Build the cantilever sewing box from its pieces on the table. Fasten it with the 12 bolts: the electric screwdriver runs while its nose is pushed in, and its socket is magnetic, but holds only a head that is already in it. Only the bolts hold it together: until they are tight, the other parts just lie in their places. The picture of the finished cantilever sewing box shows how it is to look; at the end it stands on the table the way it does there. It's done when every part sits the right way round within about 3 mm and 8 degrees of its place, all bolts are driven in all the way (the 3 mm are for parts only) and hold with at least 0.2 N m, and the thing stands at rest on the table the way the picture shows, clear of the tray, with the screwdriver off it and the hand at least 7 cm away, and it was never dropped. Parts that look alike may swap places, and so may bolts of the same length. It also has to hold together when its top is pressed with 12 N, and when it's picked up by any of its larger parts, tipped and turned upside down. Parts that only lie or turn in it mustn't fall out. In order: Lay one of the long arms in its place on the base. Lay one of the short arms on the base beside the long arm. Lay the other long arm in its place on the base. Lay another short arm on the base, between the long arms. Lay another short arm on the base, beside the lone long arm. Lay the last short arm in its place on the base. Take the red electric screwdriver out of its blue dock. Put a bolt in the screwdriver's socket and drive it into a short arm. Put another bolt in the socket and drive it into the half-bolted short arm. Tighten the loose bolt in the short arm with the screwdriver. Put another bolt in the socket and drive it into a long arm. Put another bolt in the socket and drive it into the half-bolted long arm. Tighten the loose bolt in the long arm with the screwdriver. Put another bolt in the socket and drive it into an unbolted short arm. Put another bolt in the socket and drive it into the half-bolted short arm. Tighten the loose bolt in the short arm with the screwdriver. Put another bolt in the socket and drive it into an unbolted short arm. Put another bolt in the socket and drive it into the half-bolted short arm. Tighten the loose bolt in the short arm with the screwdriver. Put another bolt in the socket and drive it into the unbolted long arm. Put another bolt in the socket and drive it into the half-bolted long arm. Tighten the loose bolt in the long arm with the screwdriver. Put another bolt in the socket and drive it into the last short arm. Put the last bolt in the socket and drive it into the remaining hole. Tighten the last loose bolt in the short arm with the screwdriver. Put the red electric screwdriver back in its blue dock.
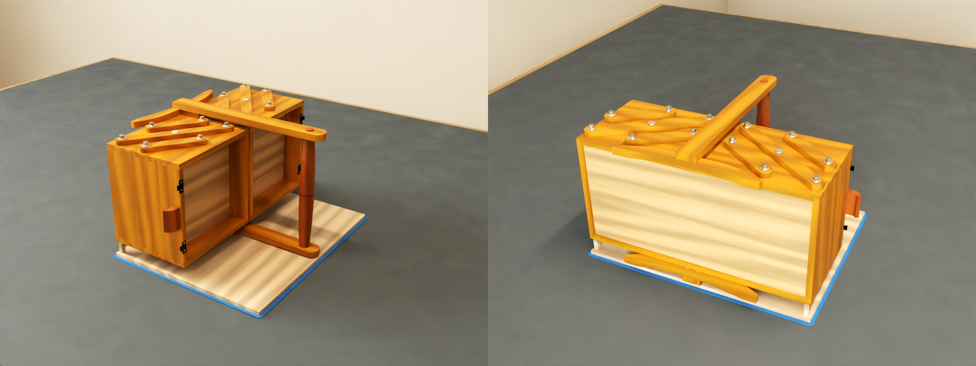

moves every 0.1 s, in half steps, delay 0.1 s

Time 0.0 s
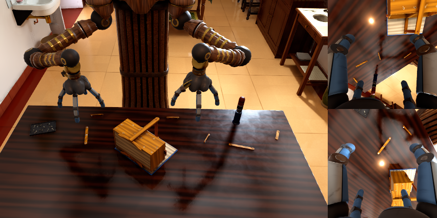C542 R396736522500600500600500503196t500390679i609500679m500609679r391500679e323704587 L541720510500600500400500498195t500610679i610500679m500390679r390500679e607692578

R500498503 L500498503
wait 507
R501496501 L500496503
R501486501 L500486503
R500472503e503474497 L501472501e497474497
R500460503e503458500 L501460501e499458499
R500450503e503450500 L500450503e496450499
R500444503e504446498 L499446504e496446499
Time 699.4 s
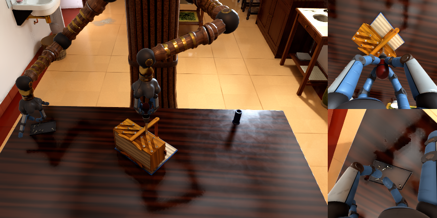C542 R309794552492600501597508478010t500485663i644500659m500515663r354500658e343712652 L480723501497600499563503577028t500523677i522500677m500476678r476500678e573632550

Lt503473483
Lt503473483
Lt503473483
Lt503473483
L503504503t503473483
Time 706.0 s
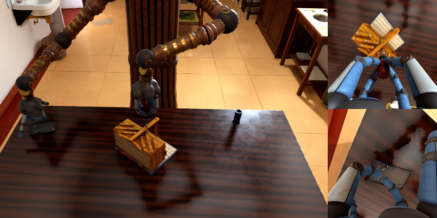C542 R310793552492600501597508478010t500485663i644500659m500515663r354500658e343712652 L480725501497600498563503578028t500523677i520497677m496476678r474502678e573631550

Lt502473483i466505476
Lt502473482r539497473
Lt502473483
Lt502473483i464503475
Lt502473483r538498474
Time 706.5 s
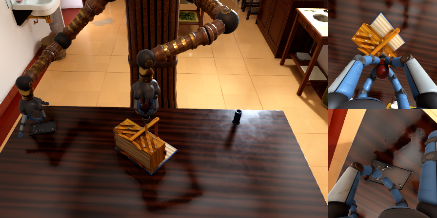C542 R309793552492600501597508478010t500485663i644500659m500515663r354500658e343712652 L480725501497600499563503577028t500523677i522500677m501476678r476499677e573632550

Lt502473483
Lt502473483
Lt502473483
Lt502473483
Lt502473483r538499474
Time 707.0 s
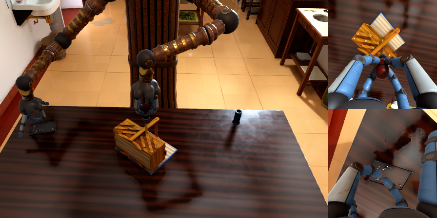C542 R309793552492600501597508478010t500485663i644500659m500515663r354500658e343712652 L480725501497600499563503577028t500523677i522500678m501476678r476499677e573632550

Lt502473483
Lt502473483
Lt502472483
L504502501t502472482i463502474
L504498501t502472482m500542469
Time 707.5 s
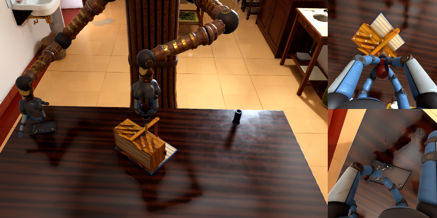C542 R309793552492600501597508478010t500485663i644500659m500515663r354500658e343712652 L480725501497600499563503577028t500523678i522500678m501476678r476499677e573632550

L504494501t502472482
L504492501t502472482
L503490503t502472482
L503486503t502472482i462502473
L501482501t502472482
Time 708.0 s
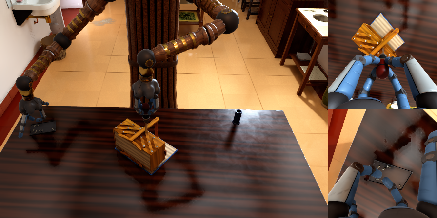C542 R310794552492600501597508478010t500485663i644500659m500515663r354500658e343712652 L480724501497600499563503577028t500523678i522500678m501476678r476499678e573631550

L503482503t502472482m500542470
L502488504t502472482
R501498501 Lt502472482
Lt502472482
Lt502472482r538499474
Lt502472482
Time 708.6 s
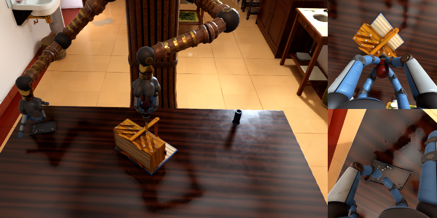C542 R309794552492600501597508478010t500485663i644500659m500515663r354500658e343712652 L480721501497600499563503577028t500523678i522500678m501476678r476499678e573630550

Lt502472482
Lt502472482
Lt502472482
Lt502472482
Lt502472482
Lt502472482
Lt502472482r538500474
Lt502472482
Lt502472482i462502472
Lt502472482m500542470
Lt502472482
Lt502472482
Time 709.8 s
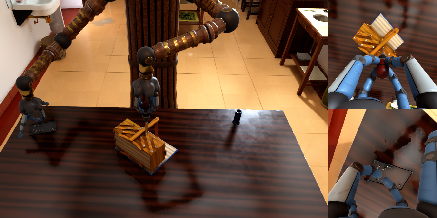C542 R309793552492600501597508478010t500485663i644500659m500515663r354500658e343712652 L480721501497600499563503577028t500523678i522500677m501476678r476500678e573630550

Lt502472482
Lt502472482
Lt502472482
Lt502472482
Lt502472482
Lt502472482
Lt502472482
Lt502472482
Lt502472482
Lt502472482
Lt502472482
Lt502472482
Lt502472482
Lt502472482
Lt502472482
Lt502472482
Lt502472482
Lt502472482
Lt502472482
Lt502472482
Lt502472482
Lt502472482
Lt502472482
Lt502472482
Lt502472482i461502472
Lt502472482
Lt502472482
Lt502472482
Lt502472482
Lt502472482
Lt502472482
Lt502472482
Lt502472482
Lt502472482
Lt502472482
Lt502472482
Lt502472482
Lt502472482
Lt502472482
Lt502472482
Lt502472482
Lt502472482
Lt502472482
Lt502472482
Lt502472482
Lt502472482
Lt502472482
Lt502472482r537499475
Lt502472482
Lt502472482
Lt502472482
Lt502472482
Lt502471482m500541471
Lt502471482
Lt502471481
Lt502471481
Lt502471481
Lt502471481
L503486497t502471481
L507474490500502500500t502471481
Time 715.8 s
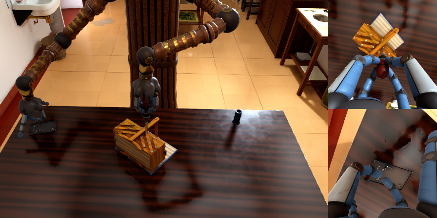C542 R309794552492600501597508478010t500485663i644500659m500515663r354500658e343712652 L480721501497600499563503577028t500523678i522500677m500476678r476500678e573630550

L510472471500504500500t502471481e486490498
L515482448500508500500t502471481
L520488428500512500500t502471481
L522492420500514500500t502471481e464514491
Re495492490 L523492426500514500500t502471481
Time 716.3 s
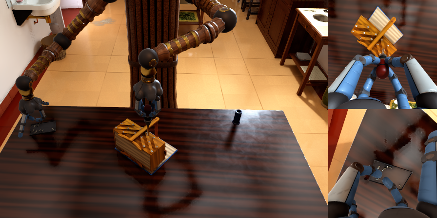C542 R309793552492600501597508478010t500485663i644500659m500515663r354500658e342713652 L484717487497600500569502572028t500523678i522500677m500476678r476500678e570630550

L520492434499512501500t502471481e459512492
L515494446499508501500t502471481
L514488456497506500500t502471481
L509496473t502471481
L506506484497502500500t502471481
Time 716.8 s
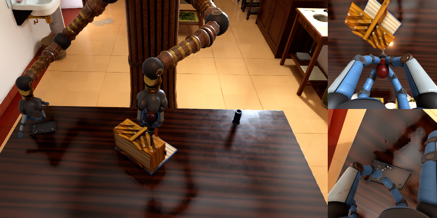C542 R309793552492600501597508478010t500485663i644500659m500515663r354500658e342713652 L488716471496600501575502566028t500523678i522500677m500476678r476500678e562633548

L505506494t502471481
L503500500t502471481
Lt502471481
Lt502471481
Lt502471481i461502471
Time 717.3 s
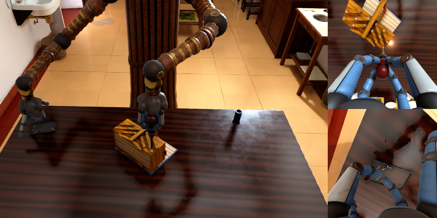C542 R309794552492600501597508478010t500485663i644500659m500515663r354500658e342713652 L488717469496600500576503565028t500523678i522500677m500476678r476500678e560634548

Lt502471481
Lt502471481
Lt502471481
Lt502471481
Lt502471481
Lt502471481
Lt502471481
Lt502471481
Lt502471481
Lt502471481
Lt502471481
Lt502471481
Lt502471481
Lt502471481
Lt502471481
Lt502471481
Lt502471481
Lt502471481
Lt502471481
Lt502471481
Lt502471481
Lt502471481
Lt502471481
Lt502471481
Lt502471481
Lt502471481
Lt502471481
Lt502471481
Lt502471481
Lt502471481
Lt502471481
Lt502471480
Lt502471480
Lt502471481
Lt502471481
Lt502471481
Lt502471481
Lt502471481
Lt502471481
Lt502471481
Lt502471481
Lt502471481
Lt502471481
Lt502471481
Lt502471481
Lt502471481
Lt502471481i461503471
Lt502471481
Lt502471481
Lt502471481
Lt502471481
Lt502471481
L503500503t502471481
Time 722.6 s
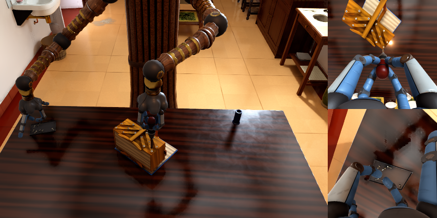C542 R309794552492600501597508478010t500485663i644500659m500515663r354500658e342713652 L488717469496600500576503565028t500523678i522500677m500476678r476500678e560634548

L503506506t502471481
L503510506t502471481
L503512506t502471481
L503512506t502471481
L503512506t502471481
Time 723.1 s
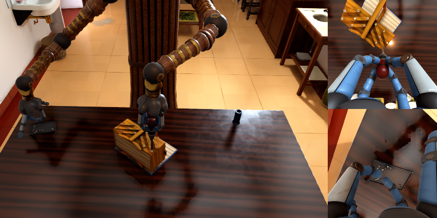C542 R309794552492600501597508478010t500485663i644500659m500515663r354500658e342713652 L488720470496600500576503565028t500523678i522500677m500476678r476500678e560636548

L502506504t502471481
L502500504t502471481
Lt502471481
Lt502471481
Lt502471481
Lt502471481
Lt502471481
Lt502471481
Lt502471481
Lt502471481
Lt502471481
Lt502471481
Lt502471481
Lt502471481
Lt502471481
Lt502471481
Lt502471481
Lt502471481
Lt502471481
Lt502471481
Lt502471481
Lt502471481
Lt502471481
Lt502471481
Lt502471481
Lt502471481
Lt502471481
Lt502471481
Lt502471481
L503498503t502471481
L501500501t502471481
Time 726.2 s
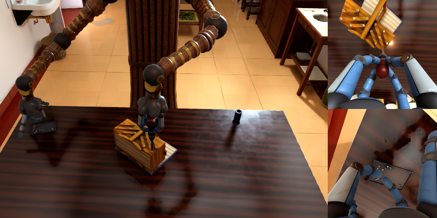C542 R309794552492600501597508478010t500485663i644500659m500515663r354500658e342713652 L488722470496600500576503565028t500523678i522500677m500476678r476500678e561637548

L501502501t502471481
L502502504t502471481
Lt502471481
L503498503t502471481
L503498503t502471481
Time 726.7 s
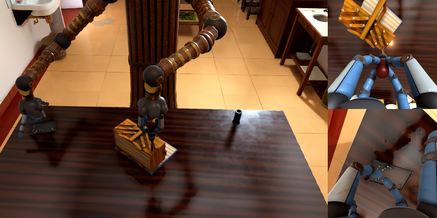C542 R309794552492600501597508478010t500485663i644500659m500515663r354500658e342713652 L488724470496600500576503565028t500523678i522500677m500476678r476500678e560638548

L503500503t502471481
Lt502471481
Lt502471481
L502502504t502471481
Lt502471481
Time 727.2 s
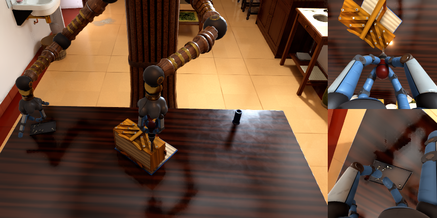C542 R309794552492600501597508478010t500485663i644500659m500515663r354500658e342713652 L488724470496600500576503565028t500523678i522500677m500476678r476500678e560638548

L503502503t502471481
Lt502471481
L501502501t502471481
L501504501t502471481
Lt502471481
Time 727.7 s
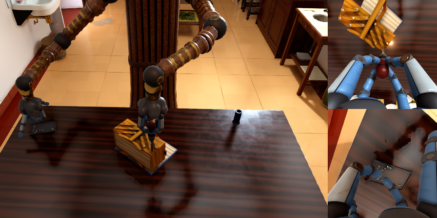C542 R309794552492600501597508478010t500485663i644500659m500515663r354500658e342713652 L488724470496600500576503565028t500523677i522500677m500476678r476500678e560638548

Lt502471481
Lt502471481
Lt502471481
Lt502471481
Lt502471481
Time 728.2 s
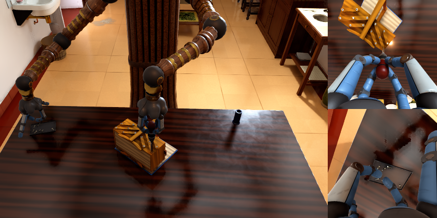C542 R309794552492600501597508478010t500485663i644500659m500515663r354500658e342713652 L488724470496600500576503565028t500523677i522500677m500476678r476500678e560638548

L502504504t502471481
Lt502471481
Lt502471481
L503504503t502471481
Lt501471481
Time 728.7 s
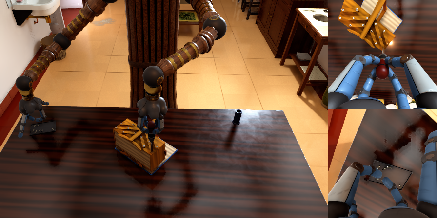C542 R309793552492600501597508478010t500485663i644500659m500515663r354500658e342713652 L488724470496600500576503565028t500523677i522500677m500476678r476500678e560639548

Lt501471481
L503504503t501471481
Lt501471481
Lt501471481
L504504504t501471481
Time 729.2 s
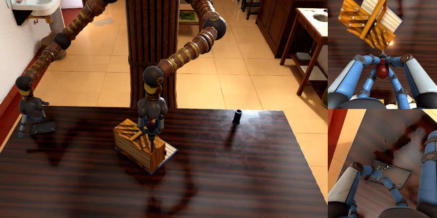C542 R309793552492600501597508478010t500485663i644500659m500515663r354500658e342713652 L488724470496600500576503565028t500523677i522500677m500476678r476500678e560639548

Lt501471481
L503504503t501471481
Lt501471481m501541472
Lt501471481
Lt501471481
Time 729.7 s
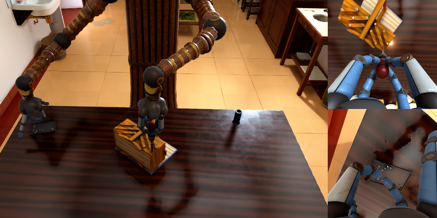C542 R309793552492600501597508478010t500485663i644500659m500515663r354500658e342713652 L488725470496600500576503565028t500523677i522500677m500476678r476500678e560639548

L503504503t501471481
Lt501471481
Lt501471481
L502504504t501471481
Lt501471481
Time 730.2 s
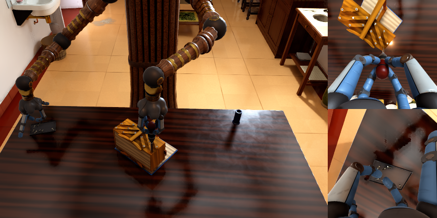C542 R309793552492600501597508478010t500485663i644500659m500515663r354500658e342713652 L488725470496600500576503565028t500523677i522500677m501476678r476500678e560639548

L503504503t501471481
Lt501471481i463506472m506541471r538495475
Lt501471481m507541471r539495475
Lt501471481
Lt501471481m503541471
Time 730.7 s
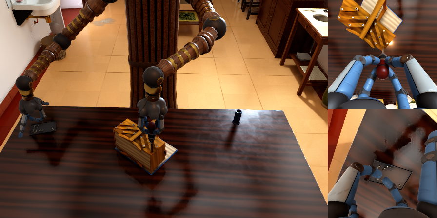C542 R309793552492600501597508478010t500485663i644500659m500515663r354500658e342713652 L488725470496600500575503566028t500523677i522499677m500476678r475500678e560639548

Lt501471481r537499475
Lt501471481m501541471
Lt501471481
Lt501471481
Lt501471481
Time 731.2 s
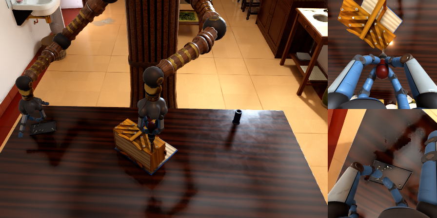C542 R309793552492600501597508478010t500485663i644500659m500515663r354500658e342713652 L488725470496600500576503565028t500523677i522500677m501476678r476499678e560639548

Lt501471481
Lt501471481m500541471
Lt501471481
Lt501471481
Lt501471481
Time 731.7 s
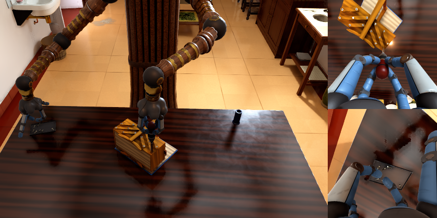C542 R309793552492600501597508478010t500485663i644500659m500515663r354500658e342713652 L488725470496600500576503565028t500523677i522500677m501476678r476499678e560639548

Lt501471481
L503502503t501471481i462502472r537500475
L503498503t501471481
L504494504t501471481
L504490504t501471481
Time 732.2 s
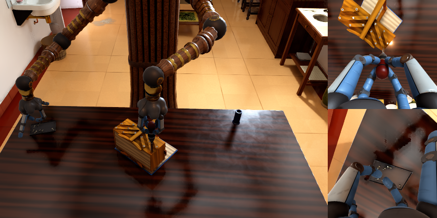C542 R309794552492600501597508478010t500485663i644500659m500515663r354500658e342713652 L488724470496600500576503565028t500523677i522500677m501476678r476499678e560639548

L503488503t501471481
L502484504t501471481
L502482504t501471481
L502484504t501471481e484492499
Re498498490 Lt501471481
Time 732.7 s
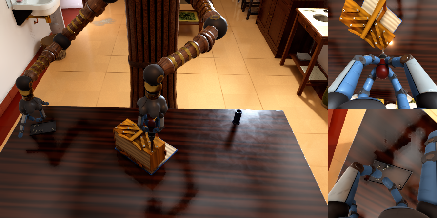C542 R309793552492600501597508478010t500485663i644500659m500515663r354500658e342713652 L488722470496600500576503565028t500523678i522500677m501476678r476499678e561638548

L503494503t501471481e486500498
Re497508492 Lt501471481
Lt501471481e486496498
Re498508493 Lt501471481
L501492501t501471481e486498498
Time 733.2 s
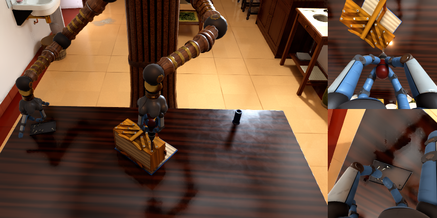C542 R309793552492600501597508478010t500485663i644500659m500515663r354500658e342712652 L488721470496600500576503565028t500523678i522500677m501476678r476499678e560637548

Re497506492 Lt501471481
Lt501471481m500541471e486498498
Re498506490 Lt501471481r537500475
Lt501471481e486498498
Re497506492 Lt501471481
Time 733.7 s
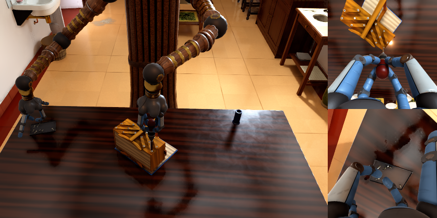C542 R309794552492600501597508478010t500485663i644500659m500515663r354500658e342712652 L488722470496600500576503565028t500523678i522500677m501476678r476500678e560637548

Lt501471481e486498498
Re497508492 Lt501471481
Lt501471481e486498498
Re497508492 Lt501471481
Lt501471481e486498498
